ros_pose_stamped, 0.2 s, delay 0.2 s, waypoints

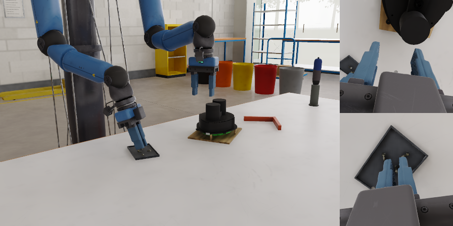R 465 -91 34, 29 17 -94, 48 -88 -1, 11. L 486 168 171, 1 -1 -100, 91 42 0, 52. Base. Camera 1277 -635 389, -75 61 -25, 64 77 -1
right_pose: {position: {x: 0.4650, y: -0.0912, z: 0.0336}, orientation: {x: -0.955, y: -0.244, z: -0.164, w: 0.048}}
right_gripper: {position: 0.0110}
left_pose: {position: {x: 0.4856, y: 0.1677, z: 0.1709}, orientation: {x: 0.539, y: 0.842, z: -0.001, w: 0.004}}
left_gripper: {position: 0.0516}
base: {forward: 0.0000, left: 0.0000, turn_left: 0.000}

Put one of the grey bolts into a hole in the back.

right_pose: {position: {x: 0.4655, y: -0.0863, z: 0.0253}, orientation: {x: -0.951, y: -0.256, z: -0.163, w: 0.050}}
left_pose: {position: {x: 0.4855, y: 0.1677, z: 0.1711}, orientation: {x: 0.538, y: 0.843, z: -0.002, w: 0.001}}
base: {forward: -0.0001, left: -0.0005, turn_left: 0.000}
